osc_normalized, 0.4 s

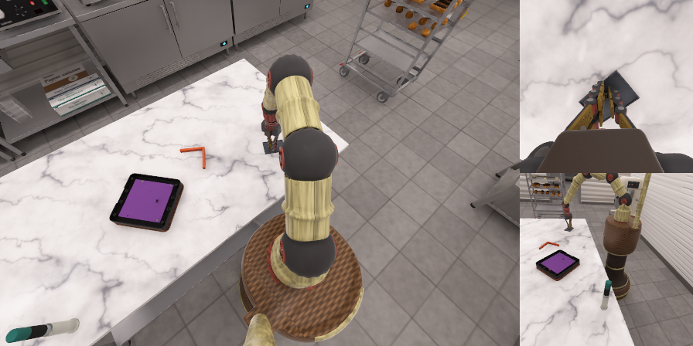R 532 -339 25, -12 1 -99, 92 39 -10, 8. Base. Camera 30 146 1004, 38 -30 -88, -62 -78 0

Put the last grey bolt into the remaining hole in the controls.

[0.005, 0.044, 0.045, 0.035, 0.011, -0.014, 0.92, 0.000, 0.000, 0.000]
